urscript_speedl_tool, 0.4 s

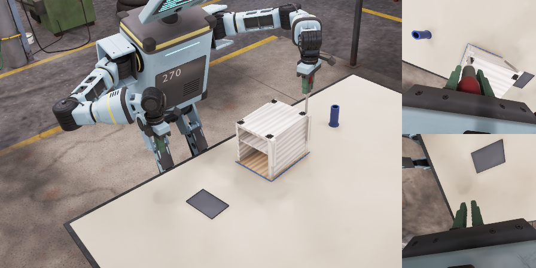R -248 1010 1372, 0 100 0, 59 0 -81, 12. L 335 950 1612, -2 100 1, -63 0 -78, 36. Base. Camera 1272, -6 57 82, 100 10 0

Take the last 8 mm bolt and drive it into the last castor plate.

speedl(in_tool([0.000, 0.000, 0.000, 0.00, 0.00, 0.00]), a=5) # right
rq_move(228) # right
speedl(in_tool([-0.004, -0.002, 0.002, 0.00, 0.00, 0.00]), a=5) # left
rq_move(195) # left
set_base([0.000, 0.000, 0.000])
